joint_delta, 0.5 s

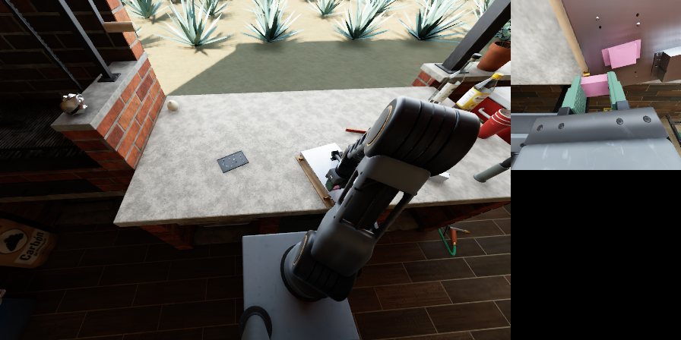R joints 34 22 125 1 32 -44, 363 -201 87, 1 1 -100, 17 -99 -1, 36. Torso joints 458. Base. Head -4 54. Camera 13 161 716, 59 -4 -81, -7 -100 0

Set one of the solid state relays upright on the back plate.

R561544439491519396465 E499500
